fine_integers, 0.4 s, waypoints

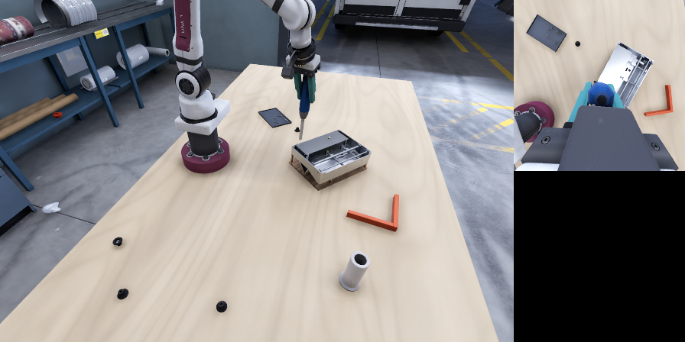R 322 84 249, 13 34 -93, 94 -34 0, 29. Camera 400 -648 591, -23 71 -66, 95 30 0
32179,8440,24895,-23691,-16605,-4534,2919

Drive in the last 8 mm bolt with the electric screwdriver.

32047,8097,24086,-23689,-16601,-4540,14
